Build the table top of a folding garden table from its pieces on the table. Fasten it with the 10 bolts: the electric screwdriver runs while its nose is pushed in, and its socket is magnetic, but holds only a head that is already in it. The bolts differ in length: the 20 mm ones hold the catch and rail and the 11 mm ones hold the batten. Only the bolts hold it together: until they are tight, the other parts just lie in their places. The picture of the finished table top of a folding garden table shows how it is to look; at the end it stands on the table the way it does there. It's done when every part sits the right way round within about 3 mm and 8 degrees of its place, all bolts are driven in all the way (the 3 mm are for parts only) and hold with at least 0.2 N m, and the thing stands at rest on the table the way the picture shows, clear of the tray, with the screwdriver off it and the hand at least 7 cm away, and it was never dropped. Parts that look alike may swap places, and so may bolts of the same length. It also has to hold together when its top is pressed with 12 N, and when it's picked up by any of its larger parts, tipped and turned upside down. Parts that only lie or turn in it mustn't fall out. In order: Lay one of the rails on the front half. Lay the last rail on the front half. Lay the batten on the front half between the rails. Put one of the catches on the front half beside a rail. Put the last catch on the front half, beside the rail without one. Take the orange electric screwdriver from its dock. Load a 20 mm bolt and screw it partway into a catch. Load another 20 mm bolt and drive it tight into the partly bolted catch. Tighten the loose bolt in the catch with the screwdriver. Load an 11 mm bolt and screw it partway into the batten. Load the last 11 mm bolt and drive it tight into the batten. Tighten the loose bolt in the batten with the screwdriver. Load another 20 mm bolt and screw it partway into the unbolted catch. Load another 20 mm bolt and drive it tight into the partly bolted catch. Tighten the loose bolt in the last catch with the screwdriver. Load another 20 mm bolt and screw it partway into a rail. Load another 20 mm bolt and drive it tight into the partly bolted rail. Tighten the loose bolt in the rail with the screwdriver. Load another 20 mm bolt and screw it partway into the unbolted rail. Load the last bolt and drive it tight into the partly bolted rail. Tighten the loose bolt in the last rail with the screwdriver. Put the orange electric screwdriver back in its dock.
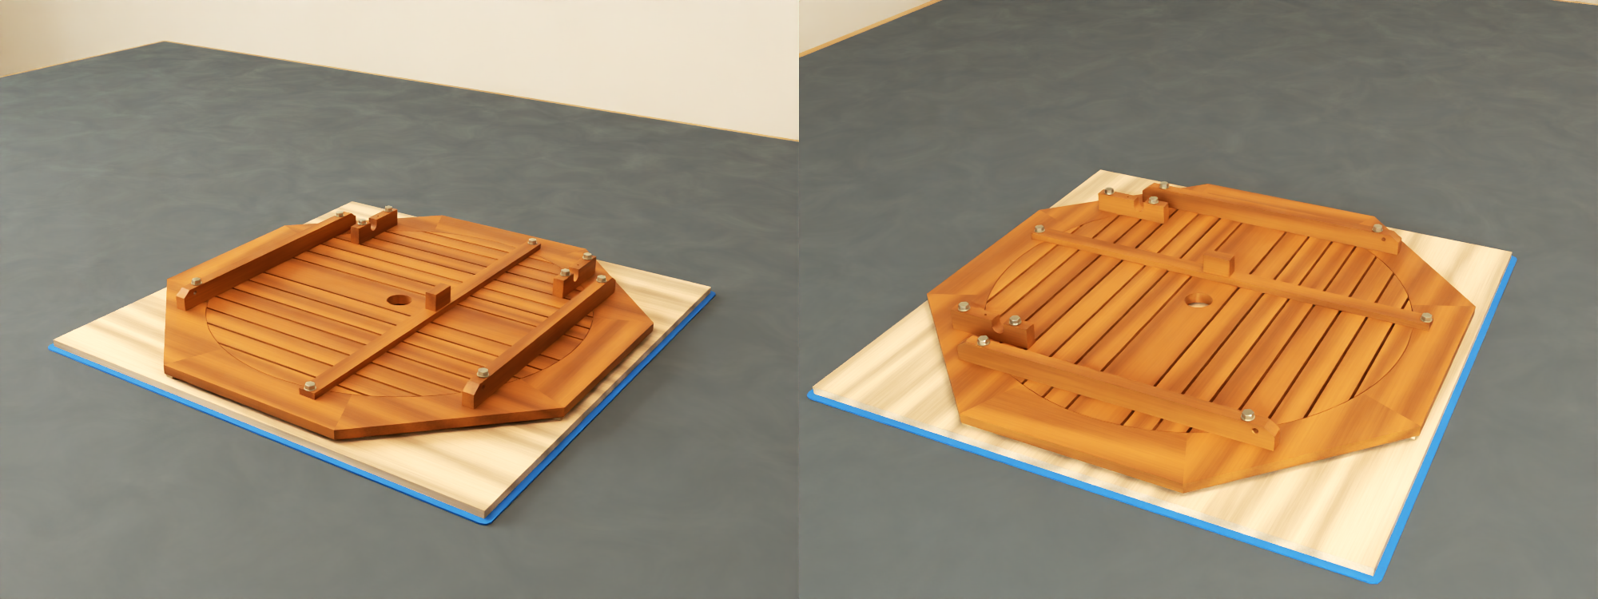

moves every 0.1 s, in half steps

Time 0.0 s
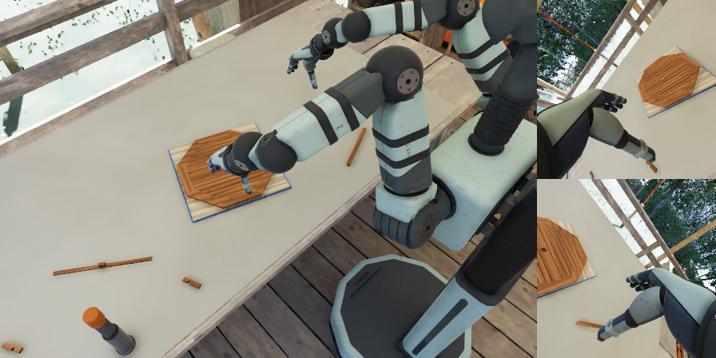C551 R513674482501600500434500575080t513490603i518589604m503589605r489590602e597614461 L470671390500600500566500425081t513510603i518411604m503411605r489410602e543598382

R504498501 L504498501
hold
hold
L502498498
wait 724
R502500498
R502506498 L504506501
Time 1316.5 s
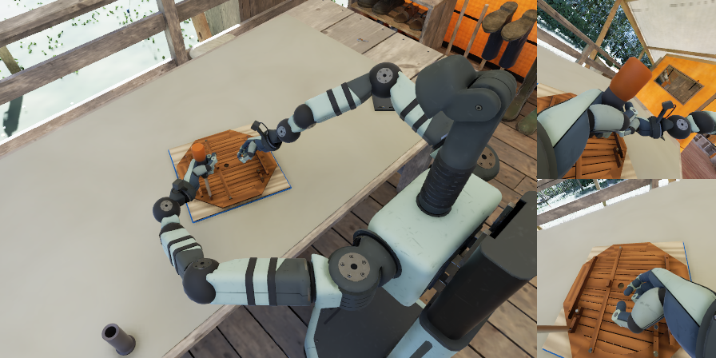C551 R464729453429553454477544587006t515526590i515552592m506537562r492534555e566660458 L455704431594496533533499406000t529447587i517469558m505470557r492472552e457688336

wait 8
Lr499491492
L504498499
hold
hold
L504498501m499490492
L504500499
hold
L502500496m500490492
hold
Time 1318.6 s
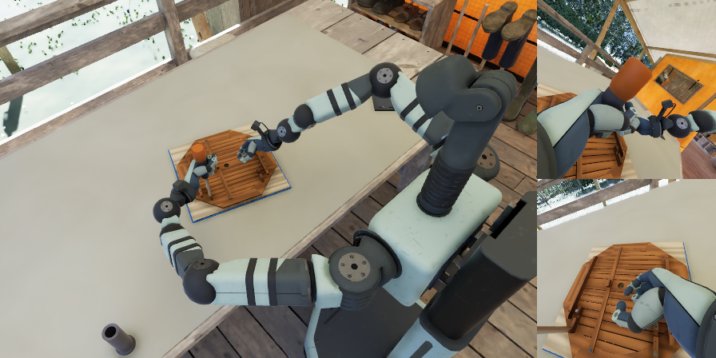C551 R464729453429553454477544587006t515526590i515552592m506537562r492534555e566660458 L455704430594496533533499406000t529447587i517469558m504470557r492472552e457688335

L502496500
Lm501490492
hold
L504496501
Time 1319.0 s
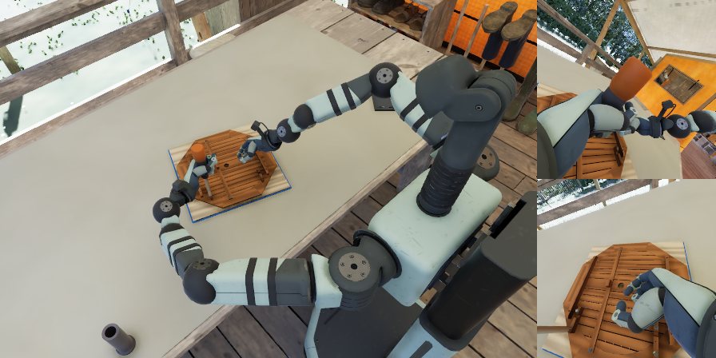C551 R464729453429553454477544587006t515526590i515552592m506537562r492534555e566660458 L455704430594496533533499406000t529447587i517469558m505470557r492472552e457688335

hold
hold
Lm500490492
hold
hold
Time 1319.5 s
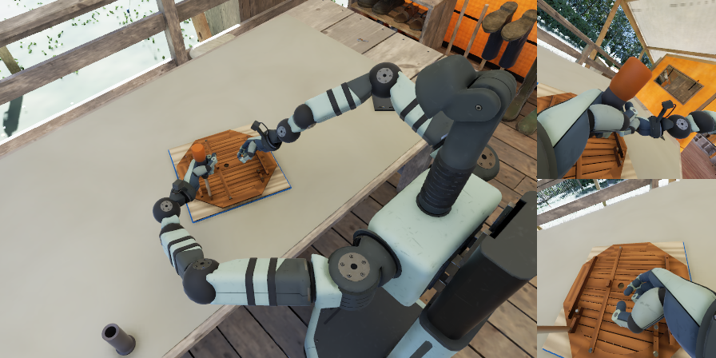C551 R464729453429553454477544587006t515526590i515552592m506537562r492534555e566660458 L455704431594496533533499406000t529447587i517469558m505470557r492472552e457688336

Li501493488
hold
hold
hold
hold
hold
Lm499490492
hold
hold
Lm500490492
hold
hold
hold
hold
hold
Lm501490492
hold
hold
hold
hold
hold
Lm500490492
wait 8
L504500499i501492489
L504504499
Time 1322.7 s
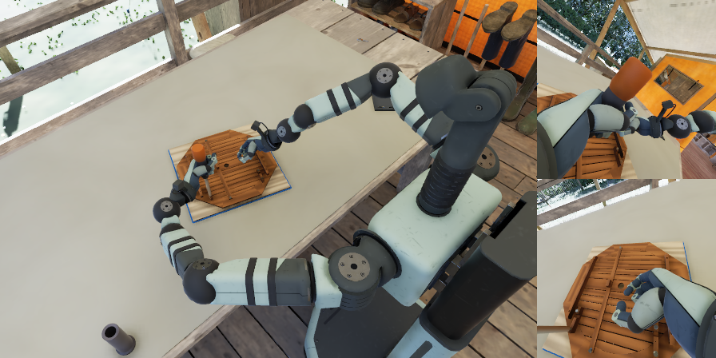C551 R464729453429553454477544587006t515526590i515552592m506537562r492534555e566660458 L455704431594496533533499406000t529447587i517469559m505470557r492472552e457688335

L504510501m499490492
L502512500498498498500
Li501493488
L502506498498500498500
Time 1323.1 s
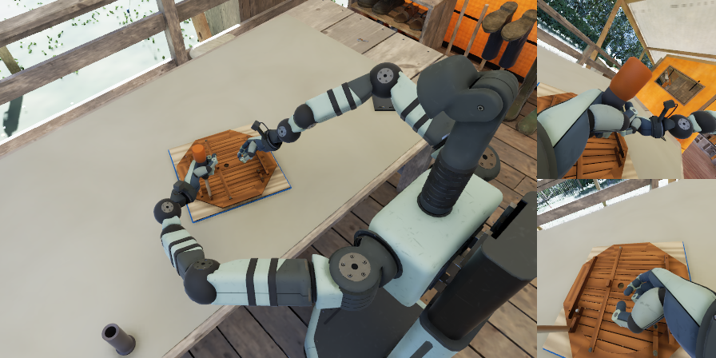C551 R464729453429553454477544587006t515526590i515552592m506537562r492534555e566660458 L455705431594496534534499406000t529446587i517469559m504470557r492472552e457688336

Lm500490492
L502508498
hold
L504506499
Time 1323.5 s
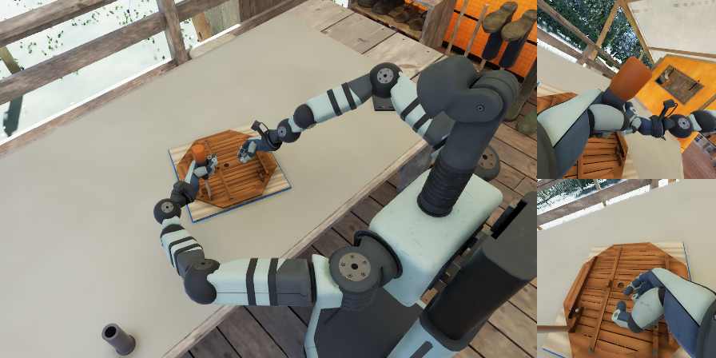C551 R464729453429553454477544587006t515526590i515552592m506537562r492534555e566660458 L455705431594496534534499406000t529446587i517469559m504470557r492472552e457689336

hold
L502508500
hold
Lm501490492
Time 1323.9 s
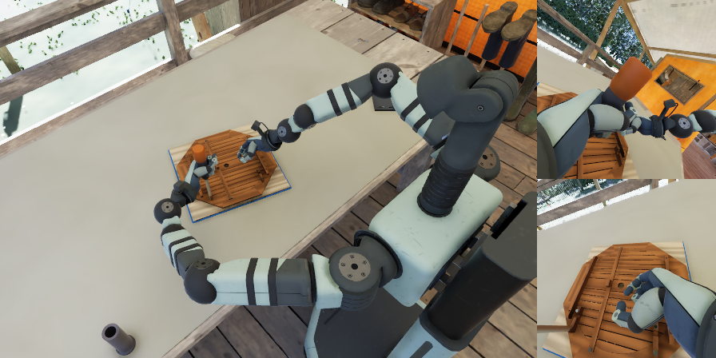C551 R464729453429553454477544587006t515526590i515552592m506537562r492534555e566660458 L455705431594496534534499406000t529446587i517469559m504470557r492472552e457689336

hold
hold
hold
hold
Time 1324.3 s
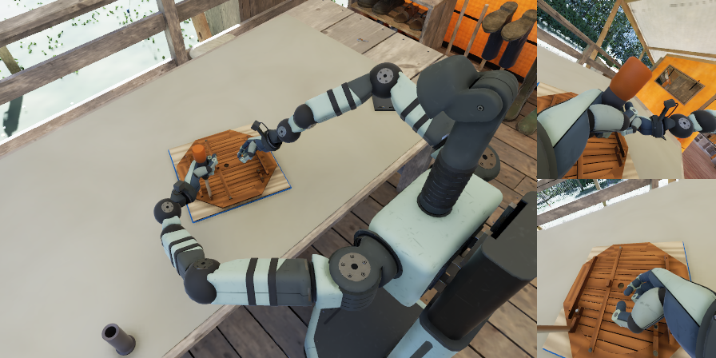C551 R464729453429553454477544587006t515526590i515552592m506537562r492534555e566660458 L455705431594496534534499406000t529446587i517469559m505470557r492472552e457689336

hold
hold
hold
Lm499490492e502510512
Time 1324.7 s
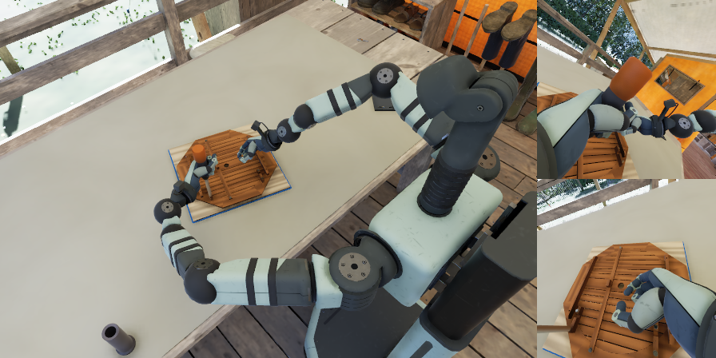C551 R464729453429553454477544587006t515526590i515552592m506537562r492534555e566660458 L455705431594496534534499406000t529446587i517469559m505470557r492472552e457689336

hold
hold
hold
hold
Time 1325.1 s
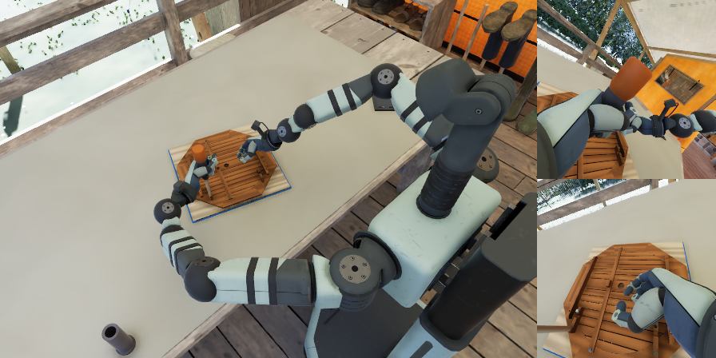C551 R464728453429553454477544587006t515526590i515552592m506537562r492534555e566661458 L455705431594496534534499406000t529446587i517469559m504470557r492472552e457689337

hold
L504506499
L504508499
hold
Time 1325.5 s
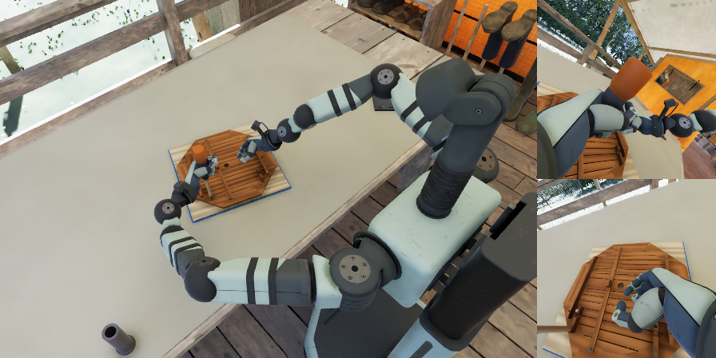C551 R464728453429553454477544587006t515526590i515552592m506537562r492534555e566661458 L455705431594496534534499406000t529446587i517469559m504470557r492472552e457689337

hold
hold
Lm501490492
L502508498i501493487
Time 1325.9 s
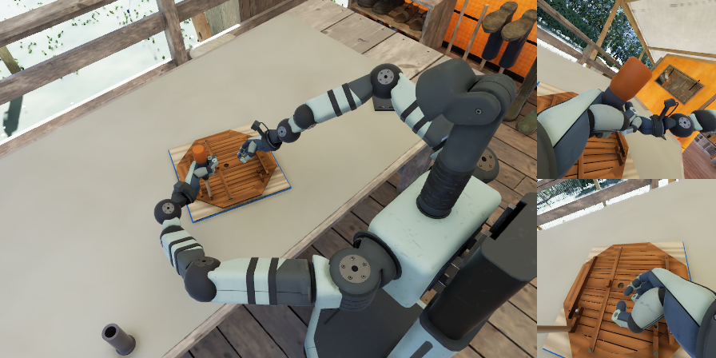C551 R464729453429553454477544587006t515526590i515552592m506537562r492534555e566661458 L455705431594496534534499406000t529446587i517469559m505470557r492472552e457689337

hold
hold
hold
hold
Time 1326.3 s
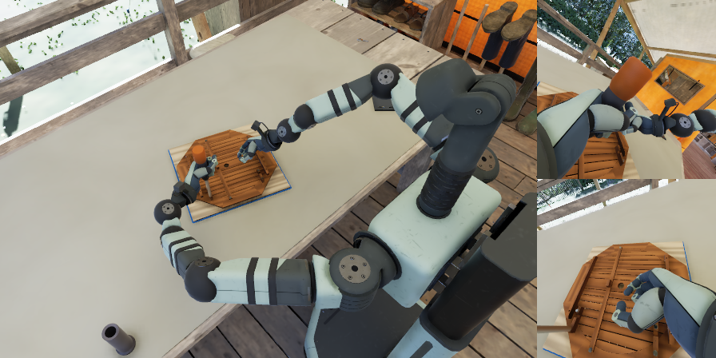C551 R464729453429553454477544587006t515526590i515552592m506537562r492534555e566661458 L455706431594496534534500406000t529446587i517469558m505470557r492472552e457689337

hold
L504508501
Lm499490492
hold
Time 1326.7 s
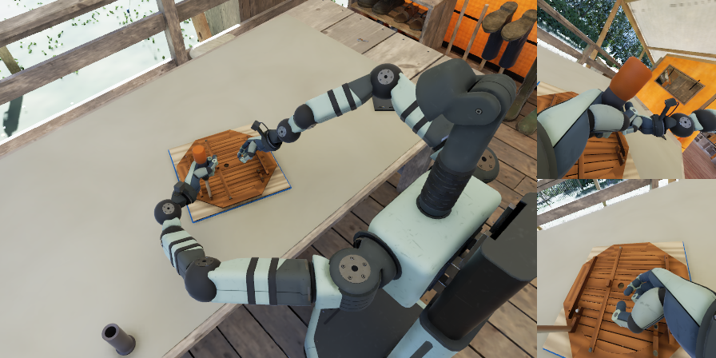C551 R464728453429553454477544587006t515526590i515552592m506537562r492534555e566661458 L455706431594496534534499406000t529446587i517469558m505470557r492472552e457689337

hold
hold
hold
hold
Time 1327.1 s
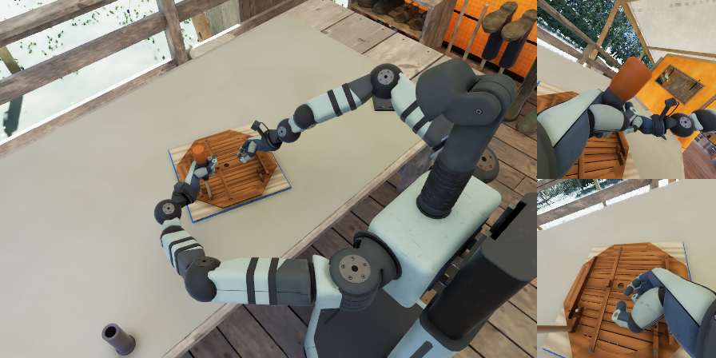C551 R464728453429553454477544587006t515526590i515552592m506537562r492534555e566661458 L455706431594496534534499406000t529446587i517469558m504470557r492472552e457689337

L502508498
hold
hold
Li502493488
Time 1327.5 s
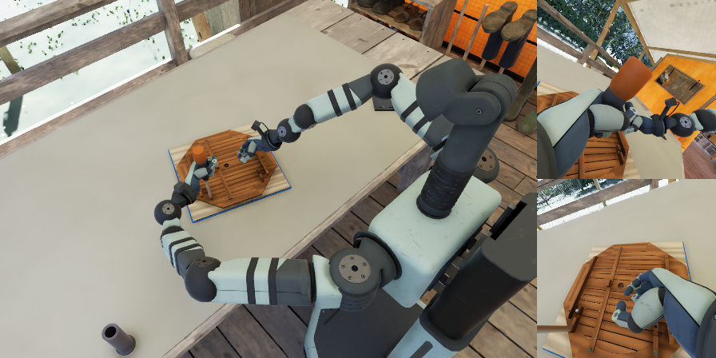C551 R464728453429553454477544587006t515526590i515552592m506537562r492534555e566661458 L455706431594496534534499406000t529446587i517469558m504470557r492472552e457689337

hold
hold
Lm501490492
Li501493488
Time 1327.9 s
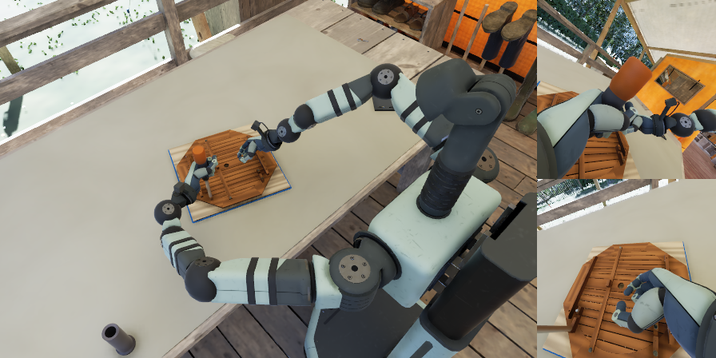C551 R464729453429553454477544587006t515526590i515552592m506537562r492534555e566661458 L455706431594496534534499406000t529447587i517469558m505470557r492472552e457689337

hold
L504508499m500490492
hold
hold
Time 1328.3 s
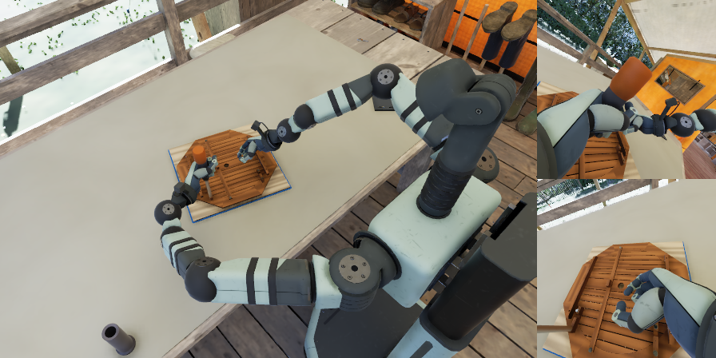C551 R464729453429553454477544587006t515526590i515552592m506537562r492534555e566661458 L455706431594496534534500406000t529446587i517469558m505469558r492471552e457689337

hold
hold
hold
L504508499m499491491
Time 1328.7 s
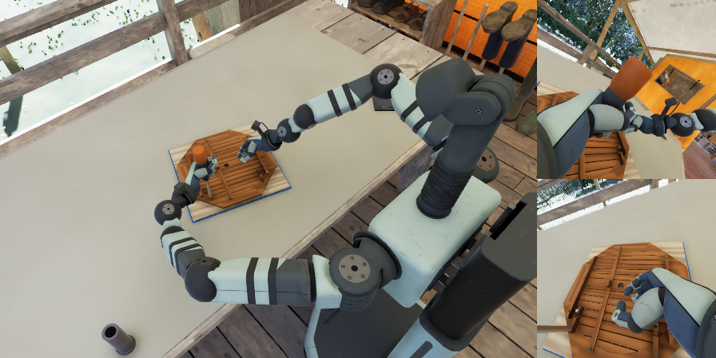C551 R464728453429553454477544587006t515526590i515552592m506537562r492534555e566661458 L455706431594496534534500406000t529447587i517469558m505469558r492472552e457689337

hold
hold
L502508500
L502508500499500496500m500491490
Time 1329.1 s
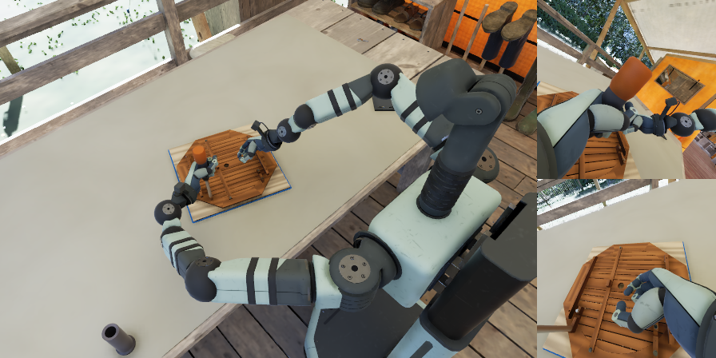C551 R464728453429553454477544587006t515526590i515552592m506537562r492534555e566661458 L455706431594496534534500406000t529447587i517469558m504469558r492472552e457690337

hold
Lr500491492
hold
Li500493488
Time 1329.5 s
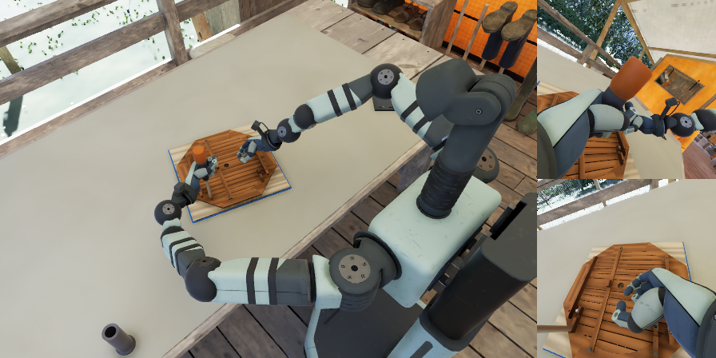C551 R464728453429553454477544587006t515526590i515552592m506537562r492534555e566661458 L455706431594496534534500406000t529447587i517469558m504470557r493472552e457690337

hold
hold
Lr499491492
hold
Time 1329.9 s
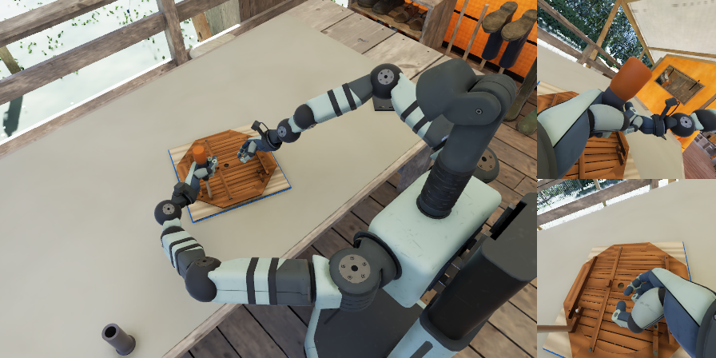C551 R464728453429553454477544587006t515526590i515552592m506537562r492534555e566661458 L455706431594496534534500406000t529446587i516469558m504470557r492472552e457690337

hold
hold
Li501492489
hold
